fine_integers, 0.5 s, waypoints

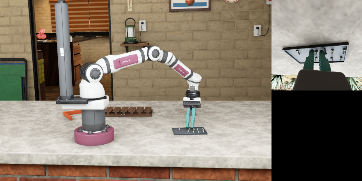R 162 -414 19, -59 11 -80, -19 -98 0, 10. Camera -1460 -347 487, 98 11 -18, 11 -99 -2
16236,-41387,1878,-29108,2847,9769,1015

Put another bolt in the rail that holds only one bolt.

16082,-41364,1787,-29140,2727,9779,15
